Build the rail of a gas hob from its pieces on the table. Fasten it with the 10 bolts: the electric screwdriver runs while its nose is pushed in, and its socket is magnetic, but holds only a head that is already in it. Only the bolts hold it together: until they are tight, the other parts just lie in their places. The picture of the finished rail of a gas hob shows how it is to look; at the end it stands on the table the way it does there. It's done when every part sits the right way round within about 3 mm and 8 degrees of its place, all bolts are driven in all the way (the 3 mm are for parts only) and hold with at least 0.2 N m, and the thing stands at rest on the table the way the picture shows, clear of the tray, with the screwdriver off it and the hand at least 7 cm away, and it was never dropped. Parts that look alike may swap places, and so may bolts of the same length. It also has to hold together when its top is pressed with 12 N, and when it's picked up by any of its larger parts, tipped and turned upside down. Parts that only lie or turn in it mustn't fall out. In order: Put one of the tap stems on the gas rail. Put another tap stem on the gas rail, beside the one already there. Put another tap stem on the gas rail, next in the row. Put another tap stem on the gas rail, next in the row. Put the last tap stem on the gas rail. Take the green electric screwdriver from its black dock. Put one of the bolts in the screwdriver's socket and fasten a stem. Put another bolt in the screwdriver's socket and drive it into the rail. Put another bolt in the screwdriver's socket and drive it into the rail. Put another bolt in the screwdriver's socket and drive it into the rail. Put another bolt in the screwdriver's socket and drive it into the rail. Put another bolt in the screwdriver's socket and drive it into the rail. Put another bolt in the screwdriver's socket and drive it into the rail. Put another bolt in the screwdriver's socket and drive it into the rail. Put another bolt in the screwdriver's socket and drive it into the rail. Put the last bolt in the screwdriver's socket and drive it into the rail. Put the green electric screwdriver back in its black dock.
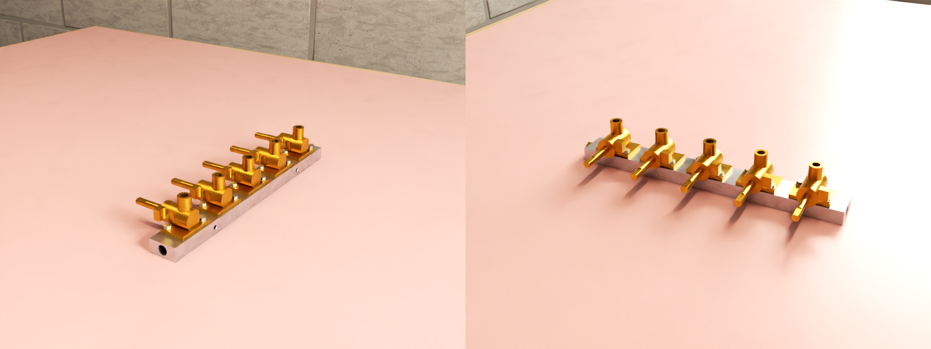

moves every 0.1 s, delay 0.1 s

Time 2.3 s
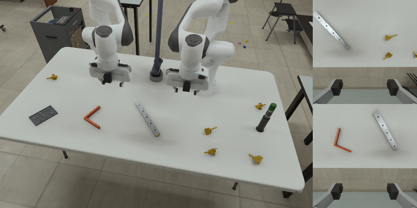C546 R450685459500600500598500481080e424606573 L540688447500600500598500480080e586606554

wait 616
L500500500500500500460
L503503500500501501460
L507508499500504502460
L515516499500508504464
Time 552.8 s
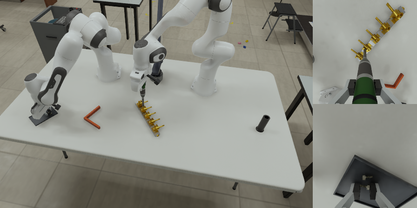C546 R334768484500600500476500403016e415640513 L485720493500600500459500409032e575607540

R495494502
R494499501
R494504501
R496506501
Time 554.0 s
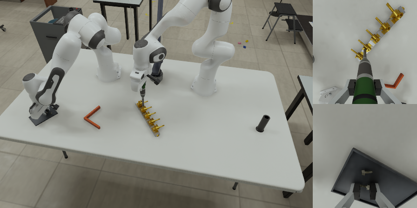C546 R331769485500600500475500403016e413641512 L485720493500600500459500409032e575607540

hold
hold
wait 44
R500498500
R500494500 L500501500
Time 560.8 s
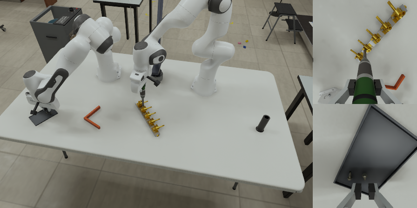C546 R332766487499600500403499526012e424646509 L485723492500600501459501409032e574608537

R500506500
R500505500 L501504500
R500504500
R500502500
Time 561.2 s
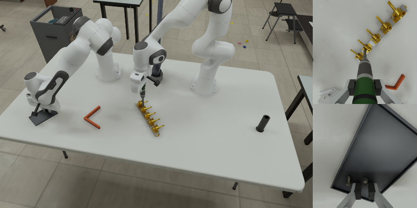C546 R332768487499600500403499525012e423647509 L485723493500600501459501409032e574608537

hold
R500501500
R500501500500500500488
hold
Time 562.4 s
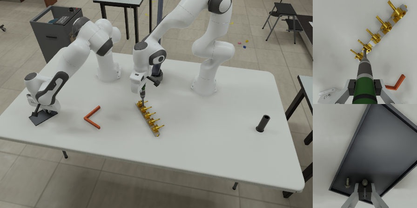C546 R332769487499600500403499525003e423648508 L485723493500600501459501409032e574608537

hold
hold
L501503500
hold
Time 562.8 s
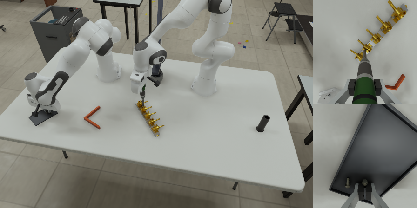C546 R332769487499600500403499525003e423648508 L485723493499600501459501409032e574608537

hold
hold
L501503500
hold
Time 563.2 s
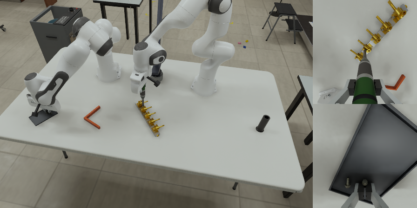C546 R332769487499600500403499525003e423648508 L485723493500600501459501409032e574608537

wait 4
L501502500
L501499500
L501496500
L501493500
L501488500
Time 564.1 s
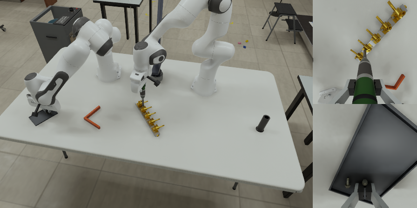C546 R332769487499600500403499525003e423648508 L485723493499600501459501409032e574608538

L500483500
L500482500
L500482500
L500483500
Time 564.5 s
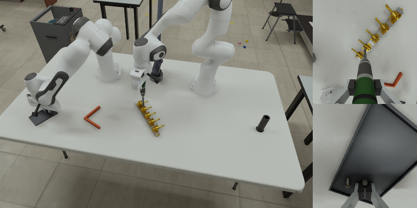C546 R332769487499600500403499525003e423648508 L486716493500600500459500409032e576607545

L499485500
L500488500
L500492500
L500495500
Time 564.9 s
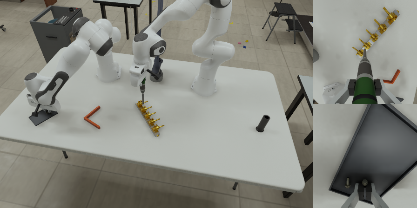C546 R332769487499600500403499525003e423648508 L486710493500600500459500409032e577607549

hold
hold
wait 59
R500495500
R500489500
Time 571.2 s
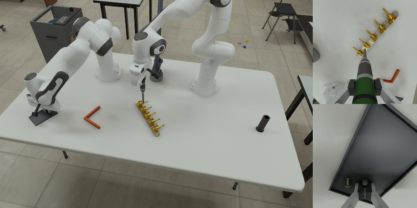C546 R332769488499600500403499525003e423647509 L486710493500600500459500409032e577607549

R505479499499498498500
R513474497499495495500
R527473493498489491500e508473520
R541478490497484487500
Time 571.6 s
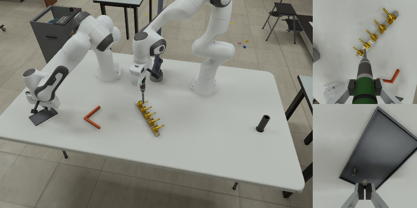C546 R334761487502600499402503522003e425641513 L486710493500600500459500409032e577607549

R550483488494481484500
R553487487493479483500
R554488487491479483500
R554488487490480483500e494481521
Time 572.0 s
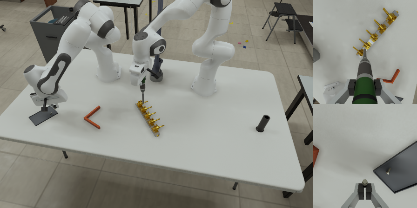C546 R353754482524597494403523494003e425629523 L486710493500600500459500409032e577607549

R554487487488480483500
R555488487487480483500
R554488487486482483500
R554488488485483484500
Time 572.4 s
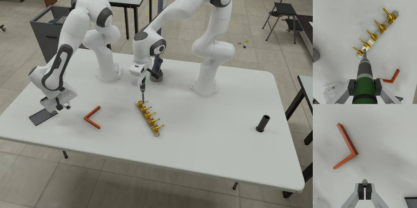C546 R376749477548587490418541461003e422621532 L486710493500600500459500409032e577607549

R554487488483483484500e497494509
R555486487482484484500
R555487487481485485500
R553487487480487485500
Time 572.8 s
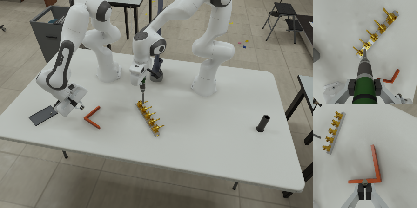C546 R400743471569571486441544432003e420618536 L486710493500600500459500409032e577607549

R553488488479488485500
R552487487479489485500
R553487487478490485500e508506492
R552487487477491485500
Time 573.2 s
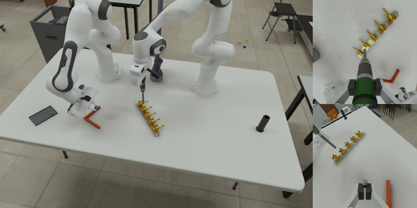C546 R422738466585549483464531412003e421618536 L486710493500600500459500409032e577607549

R549488489478493486500
R543489490481495488500
R531493493486497491500
R519496495491499494500
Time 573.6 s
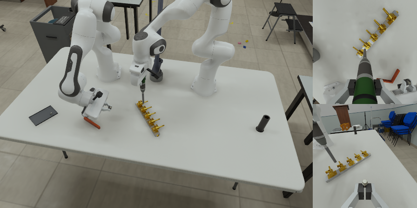C546 R444732461595524481480504402003e425621532 L486710493500600500459500409032e577607549

R509498497496500497500
hold
hold
hold
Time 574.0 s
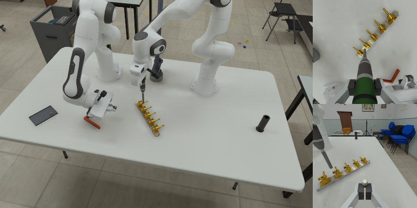C546 R448732460596520480480500402003e425622531 L486710493500600500459500409032e577607549

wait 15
L500498500
L499493500
L497487498500499500500
L491480492500496500500
L483476485500493500500
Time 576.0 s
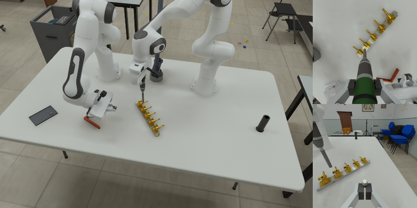C546 R448732460596520480480500402003e425622531 L485707492500600500460500408032e577607550

L474474478500489500500
L469473474501487500500
L466472472501486500500
L465472471500486501500
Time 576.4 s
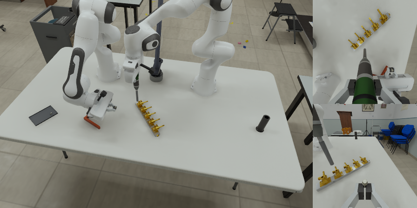C546 R448732460596520480480500402003e425622531 L475697484500600501474501403032e575607539

L464473470500486501500
L465474470500486501500
L466477470500486500500e481522456
L468481473500487500500
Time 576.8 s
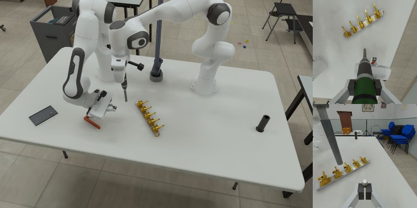C546 R448732460596520480480500402003e425622531 L460685471500600501496501400032e569613519

L474491477500490500500
L480500485500493501500
L489507493499496501500
L496509498
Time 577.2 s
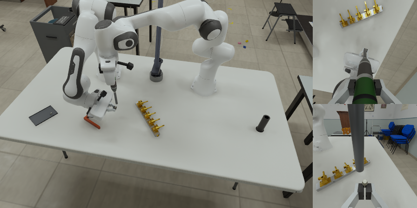C546 R448732460596520480480500402003e425622531 L449681462500600501512501401032e560622506

L500505500
hold
L500498500
hold
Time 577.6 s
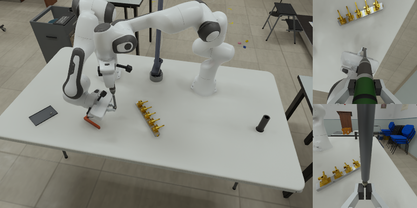C546 R448732460596520480480500402003e425622531 L448683461499600500513500401032e560623506

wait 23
L500500500
L500501500
L500502500
L500502500
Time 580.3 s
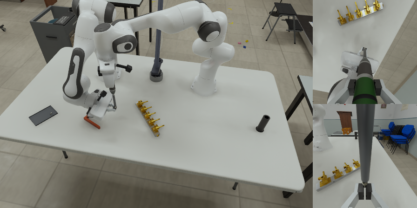C546 R448732460596520480480500402003e425622531 L448684461499600500513500401032e560623506

L500502500
L500502500
L500502500
L500501500
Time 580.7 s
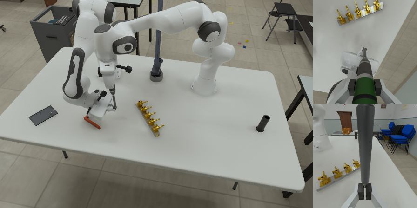C546 R448732460596520480480500402003e425622531 L448685461499600500513500401032e560623505

L501501500
L501501500
hold
L500500500
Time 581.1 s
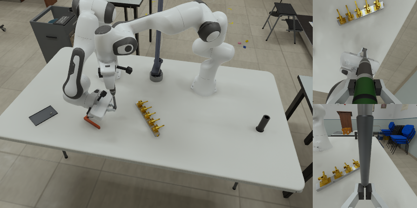C546 R448732460596520480480500402003e425622531 L448686461499600500513500401032e560623505

R500500500499500500500 L500500500500500499500
hold
hold
hold
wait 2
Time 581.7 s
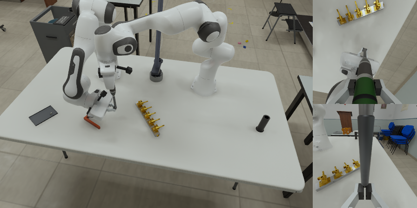C546 R448732460596520480480499402003e425622531 L448686461499600500513500401032e560623505

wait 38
R499500500500500500514
R499500500500500500509
hold
hold
hold
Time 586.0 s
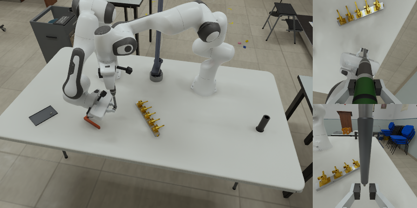C546 R448732460596520480480499402012e425622531 L448686461500600500513500401032e560623505

hold
hold
R496500501
R489500503
R476501505499500502500e496501498
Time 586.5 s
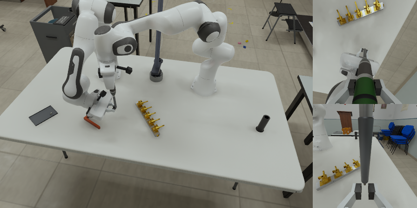C546 R447732460596520480480499402012e425622531 L448686461500600500513500401032e560623505

R464503507497499505500
R453507508493497510500 L502500503
R448510509488496516500 L506502507
R446511509485494521500 L512506514
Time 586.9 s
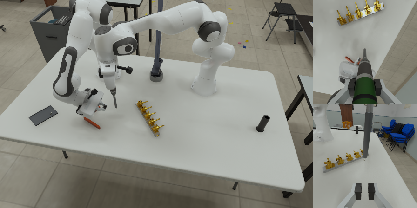C546 R430734464594528481483489402012e422622531 L449687462500600500513500401032e560623506

R446512510484492523500e495495507 L518510521
R445513510485490525500 L523512529
R446514511485488525500 L527512534
R446513510486487525500 L530513535
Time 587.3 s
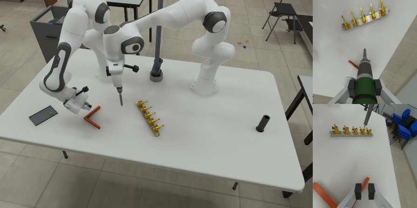C546 R407739468582554482503464407012e419620533 L457691472499600500513500401032e566616513

R445514510487486525500 L531515535
R445513509488485525500e502502498 L531517535
R444513510489484526500 L530518535
R445513510491482525500 L527522531500500500500
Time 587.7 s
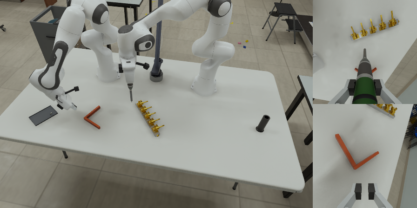C546 R384744473563576485537454420012e417620533 L470698487499600500513500401032e573609532

R444513510492482525500 L522528525
R444513509493481524500e503510487 L515531516
R444513509495480524500 L506529508
R445515510497480524500 L502523502
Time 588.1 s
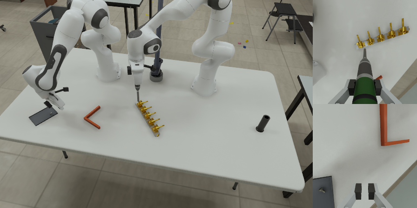C546 R361750477537592489572464441012e417623529 L478711496499600500513500401032e575607544

R447517510498481523500 L501515500
R458523509499484518500e498522477 L500507501
R471527506500489512500
R485525502500495507500
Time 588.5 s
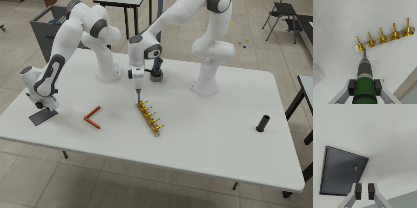C546 R341758481512599493592486463012e416630521 L479717497499600500513500401032e574608539

R495519500
R500511499
R500505500500500501500
R500501500
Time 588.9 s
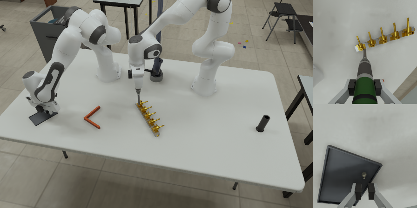C546 R338765481508599493593490466012e414636516 L478716497499600500513500401032e574608539

hold
hold
hold
hold
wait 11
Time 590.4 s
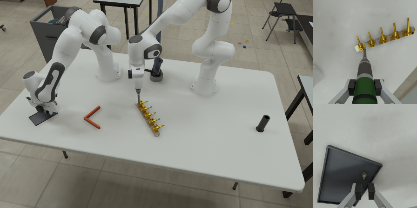C546 R339765481508599493593490466012e415636515 L478716497499600500513500401032e574608539

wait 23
R500501500 L500500499
R500504500500499500500 L500501499
R500506500 L500502499
R500506500 L499503499
R500506500 L500503499
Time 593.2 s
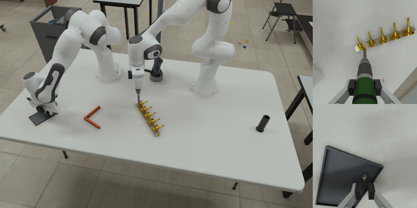C546 R339766481508599493594490466012e414637515 L478717496499600500513500401032e573608538

R500505500 L500503500
R500503500 L500502501
R500502500 L500502501
L500502500
